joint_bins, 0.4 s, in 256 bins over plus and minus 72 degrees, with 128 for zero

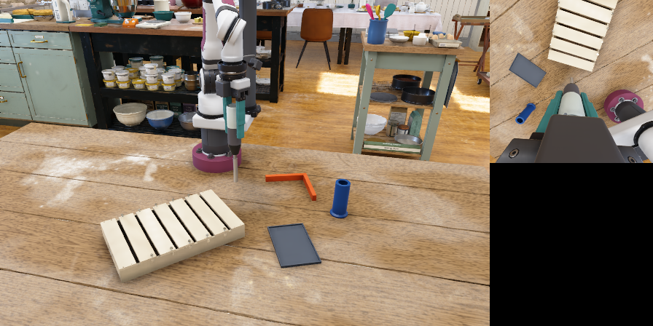R joints -26 1 116 -20 72 41, 269 136 1002, 0 2 -100, -58 -81 -1, 35. Camera 1113 360 1376, -86 -20 -47, -23 97 0

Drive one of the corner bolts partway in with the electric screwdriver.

157 127 135 130 120 114 3
